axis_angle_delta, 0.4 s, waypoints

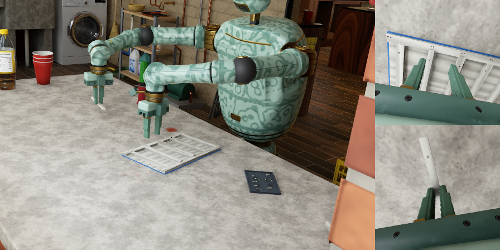R 609 -364 819, -1 0 -100, -98 19 1, 10. L 619 50 824, 0 0 -100, -97 -23 0, 44. Base. Camera 1507 1306 1415, -60 -72 -34, -78 61 9

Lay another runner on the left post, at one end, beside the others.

right position: 6.6 14.1 -0.4; rotation: 0.01 -0.02 1.00 23.8; gripper: 0.0
left position: 0.0 0.0 0.0
base: 0.0 0.0 0.0
